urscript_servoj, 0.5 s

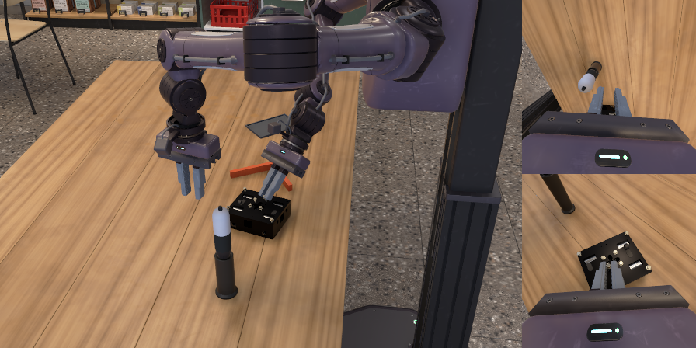R joints 54 45 -116 116 7 -35 -120, 351 4 74, 42 54 -73, 79 -61 0, 8. L joints 115 55 -123 111 -73 9 37, 449 269 252, 0 0 -100, 96 -28 0, 20. Torso joints 803. Base. Camera 144 1197 896, 15 -83 -53, -99 -17 -3
servoj([0.9424, 0.7788, -2.0219, 2.0249, 0.1193, -0.6169, -2.0874]) # right
rq_move(236) # right
servoj([2.0128, 0.9545, -2.1537, 1.9312, -1.2802, 0.1571, 0.6432]) # left
rq_move(210) # left
set_torso([0.803])
set_base([0.000, 0.000, 0.0000])

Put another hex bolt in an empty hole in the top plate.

servoj([0.9306, 0.7608, -2.0235, 1.9977, 0.1309, -0.6089, -2.0913]) # right
rq_move(255) # right
set_base([0.000, 0.000, 0.0001])
